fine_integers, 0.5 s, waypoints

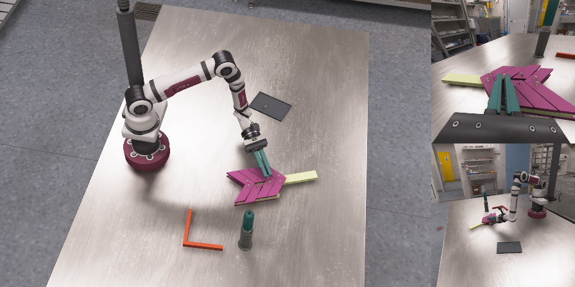R 452 -35 47, 51 -81 -28, -86 -50 -12, 6. Camera 445 -1022 1514, -11 59 -80, 98 19 1
45247,-3519,4723,18344,-11708,14734,601

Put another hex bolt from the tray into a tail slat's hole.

45294,-3550,4457,18343,-11707,14734,41
